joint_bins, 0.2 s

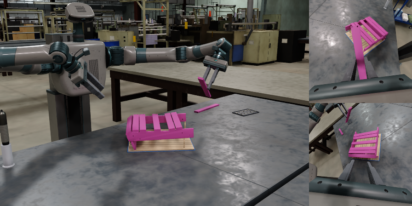R joints 107 61 -98 112 -48 60 -4, 537 -175 281, -1 71 -71, 73 -48 -49, 48. L joints 87 62 -73 72 119 -95 -52, 634 433 233, 1 -58 -81, -92 -31 22, 29. Torso joints 620. Base. Camera 1748 -940 582, -72 65 -24, 67 74 -1

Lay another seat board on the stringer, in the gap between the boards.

125 130 128 127 138 121 143 96 120 131 138 140 143 137 115 1 128 128 128 128
